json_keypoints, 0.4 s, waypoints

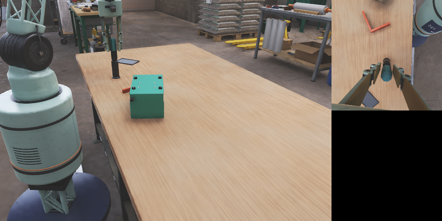R 502 -219 184, -1 0 -100, -29 96 0, 48. Base. Camera -928 -573 538, 89 4 -46, 5 -100 0
{"arm": {"points": [503.0, -218.6, 304.2, 511.9, -251.4, 184.2, 492.0, -186.2, 184.2]}, "base": [0.0, 0.0, 0.000]}

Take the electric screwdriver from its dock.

{"arm": {"points": [503.7, -218.6, 303.7, 508.7, -238.0, 183.7, 496.9, -199.6, 183.7]}}
